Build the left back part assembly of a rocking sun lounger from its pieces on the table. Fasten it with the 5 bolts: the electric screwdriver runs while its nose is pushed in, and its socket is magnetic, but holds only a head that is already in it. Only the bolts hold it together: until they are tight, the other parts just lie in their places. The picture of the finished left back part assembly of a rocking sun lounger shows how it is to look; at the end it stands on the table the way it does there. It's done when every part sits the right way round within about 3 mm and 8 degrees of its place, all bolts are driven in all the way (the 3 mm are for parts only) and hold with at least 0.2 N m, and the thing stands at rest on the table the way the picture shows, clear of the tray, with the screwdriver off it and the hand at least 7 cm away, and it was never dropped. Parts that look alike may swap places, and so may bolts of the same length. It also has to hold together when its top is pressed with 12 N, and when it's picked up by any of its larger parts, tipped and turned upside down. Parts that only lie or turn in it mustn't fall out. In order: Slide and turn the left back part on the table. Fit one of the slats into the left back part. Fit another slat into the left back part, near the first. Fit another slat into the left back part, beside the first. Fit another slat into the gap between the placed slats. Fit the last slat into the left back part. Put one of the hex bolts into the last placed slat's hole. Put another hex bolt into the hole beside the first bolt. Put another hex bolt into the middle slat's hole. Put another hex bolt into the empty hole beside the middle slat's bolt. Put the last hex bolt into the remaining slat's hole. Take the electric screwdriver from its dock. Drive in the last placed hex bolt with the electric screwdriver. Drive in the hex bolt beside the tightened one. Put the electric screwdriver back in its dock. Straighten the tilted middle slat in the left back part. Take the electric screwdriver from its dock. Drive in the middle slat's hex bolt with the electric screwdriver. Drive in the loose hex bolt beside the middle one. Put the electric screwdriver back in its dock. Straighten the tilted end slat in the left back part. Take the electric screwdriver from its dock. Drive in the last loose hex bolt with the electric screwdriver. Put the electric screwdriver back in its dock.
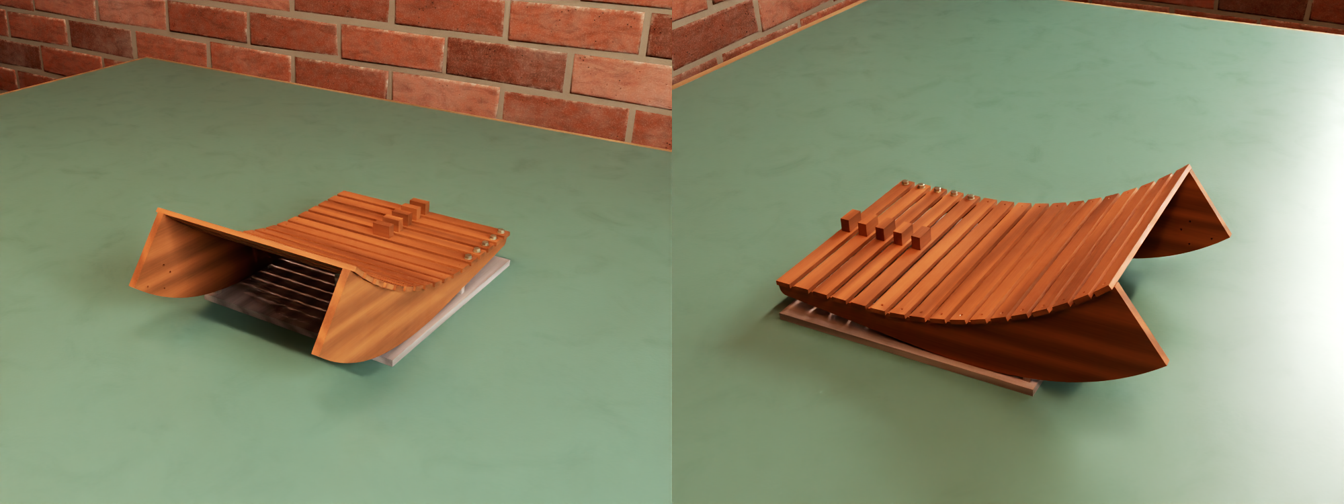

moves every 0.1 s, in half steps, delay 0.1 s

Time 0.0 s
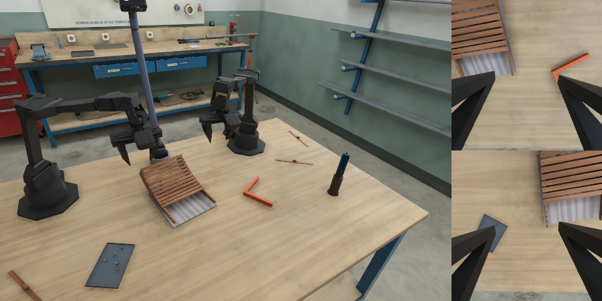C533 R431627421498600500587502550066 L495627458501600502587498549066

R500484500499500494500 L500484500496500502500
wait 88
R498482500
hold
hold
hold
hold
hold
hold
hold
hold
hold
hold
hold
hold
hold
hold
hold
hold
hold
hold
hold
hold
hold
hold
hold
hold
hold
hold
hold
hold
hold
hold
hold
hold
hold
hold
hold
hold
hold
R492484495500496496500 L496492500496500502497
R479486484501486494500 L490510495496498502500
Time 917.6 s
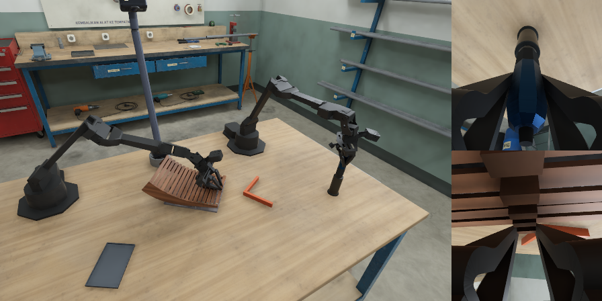C533 R500678449568572487523496597017 L623650461523597499509499600028

hold
hold
hold
hold
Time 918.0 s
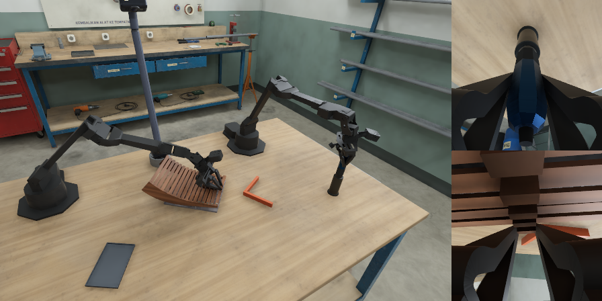C533 R500678449568572487523496597017 L623650461523597499509499600028

hold
hold
hold
hold
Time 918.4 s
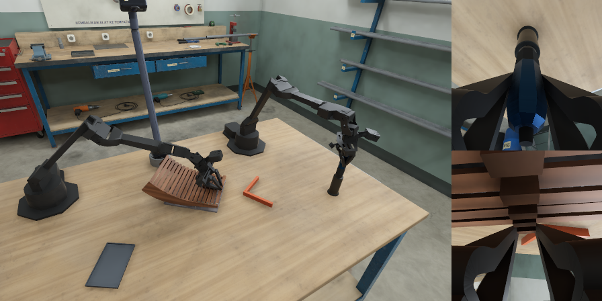C533 R500678449568572487523496597017 L623650461523597499509499600028

hold
hold
hold
hold
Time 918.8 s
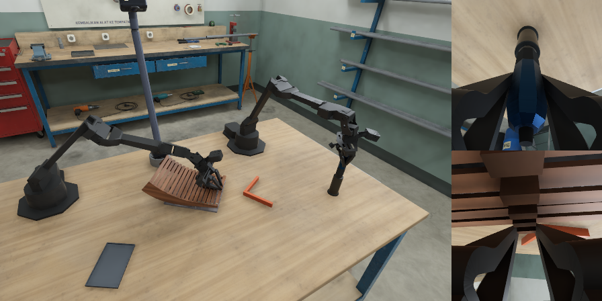C533 R500678449568572487523496597017 L623650461523597499509499600028

hold
hold
hold
hold
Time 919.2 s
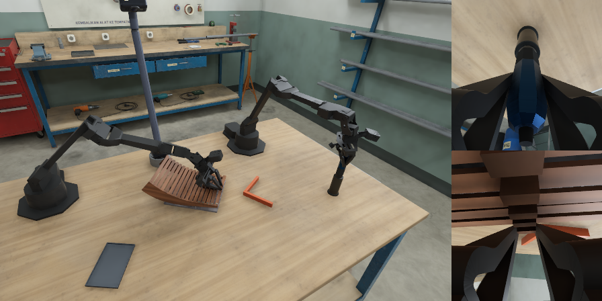C533 R500678449568572487523496597017 L623650461523597499509499600028

hold
hold
hold
hold
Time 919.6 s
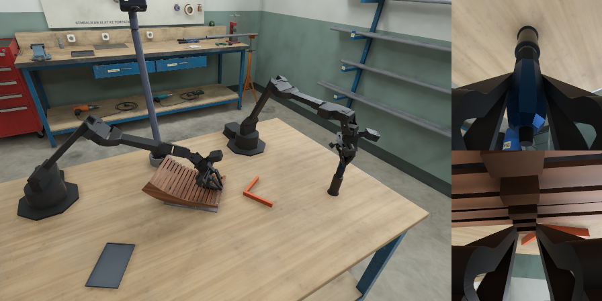C533 R500678449568572487523496597017 L623650461523597499509499600028

hold
hold
hold
hold
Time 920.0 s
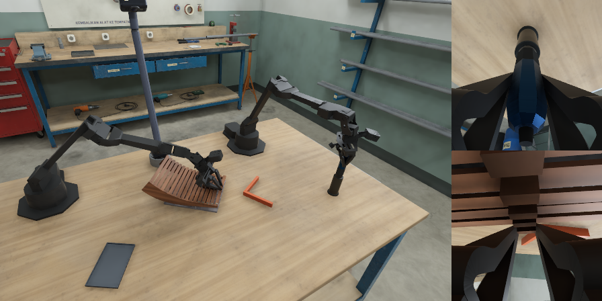C533 R500678449568572487523496597017 L623650461523597499509499600028

hold
hold
hold
hold
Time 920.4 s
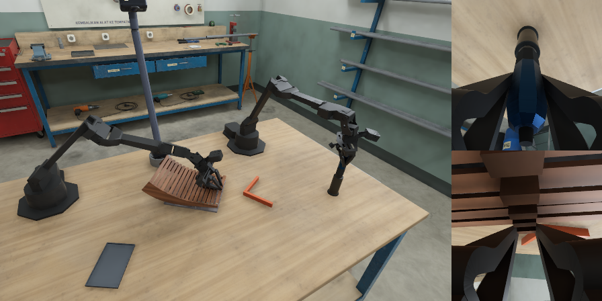C533 R500678449568572487523496597017 L623650461523597499509499600028

hold
hold
L504488502
L504468500496500496500
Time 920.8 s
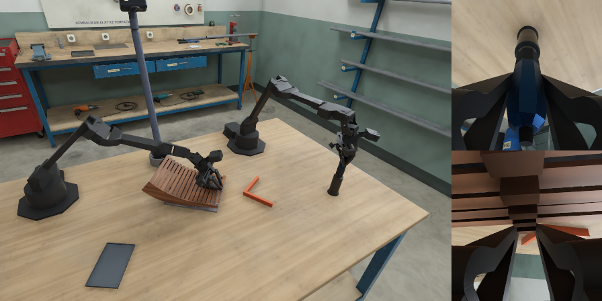C533 R500678449568572487523496597017 L623650461523597499509499600028

L502438496494500496500
L502408496
L502382494
L504368496
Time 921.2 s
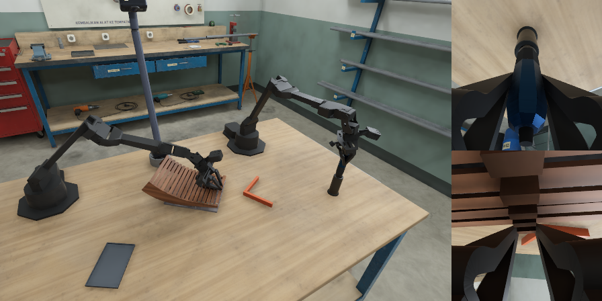C533 R500678449568572487523496597017 L623645461522598499509498600028

L502362498
L478364498494508496500
L446370493494520496500
L409404484496538498500
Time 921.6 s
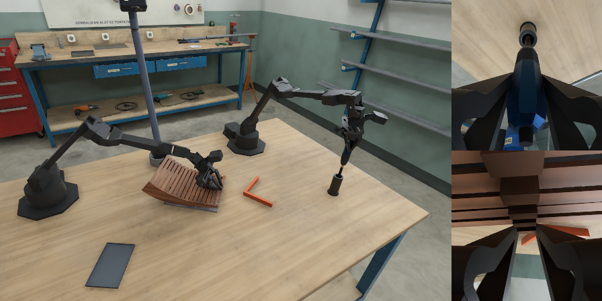C533 R500678449568572487523496597017 L622628461522597499510499599028

L374440471498554502500
L354458466498564502500
L348472467500568504500
L350478467500570502500
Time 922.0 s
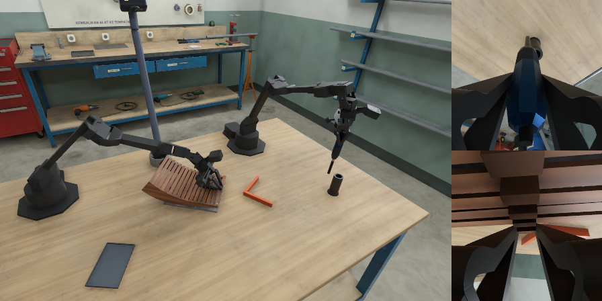C533 R500678449568572487523496597017 L608624457519598497533497594028

L350474469498570502500
L350472469496570502500
L350468469496572504500
L352470471494572503500
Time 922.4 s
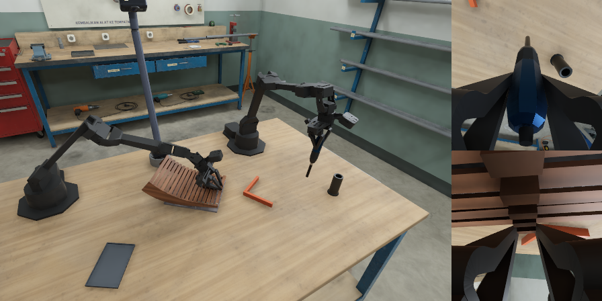C533 R500678449568572487523496597017 L586626450513599495566495575028

L354472472494572503500
L354482472494572503500
L352498469496572504500
L350504469494570503500
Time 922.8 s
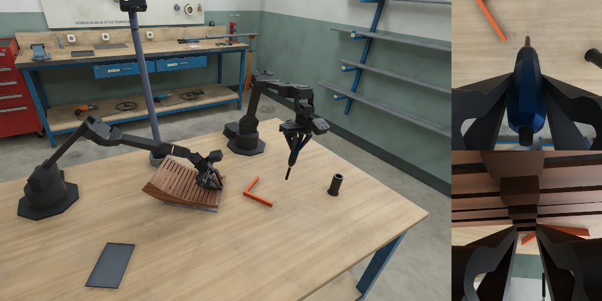C533 R500678449568572487523496597017 L563627444507599493590497544028

L350504469494570503500
L352500467490570503500
L355498462488570503500
L357496460486570505500
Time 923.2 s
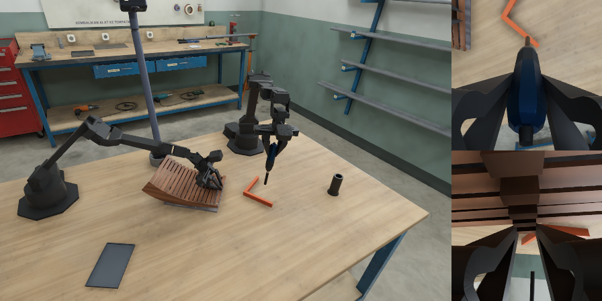C533 R500678449568572487523496597017 L538630438501599490600500502028

L359492460486570505500
L357486462484568505500
L355486462484566505500
L353486463482564504500
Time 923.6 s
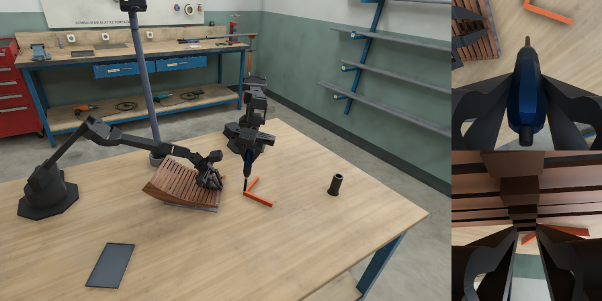C533 R500678449568572487523496597017 L517633432494599488594501465028

L358488466482562504500
L386488476484548503500
L425490490486532503500
L462486497488516503500
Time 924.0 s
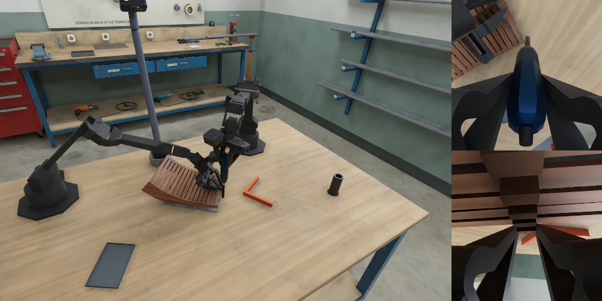C533 R500678449568572487523496597017 L498636428490598486580500440028

hold
L498478500492502503500
hold
hold
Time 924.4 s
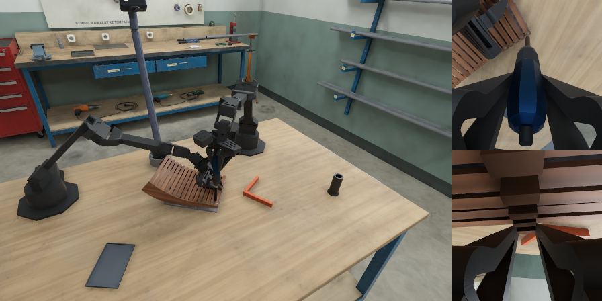C533 R500678449568572487523496597017 L494638427488598484576498435028

hold
hold
hold
hold
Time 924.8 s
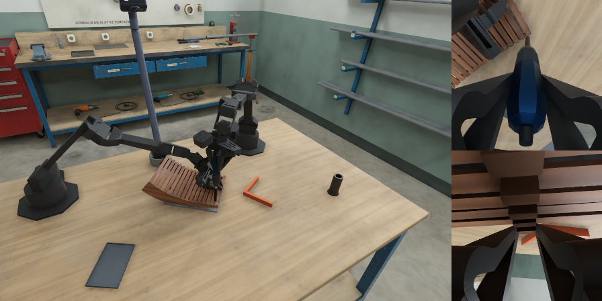C533 R500678449568572487523496597017 L494638427488598484576499435028

hold
hold
hold
hold
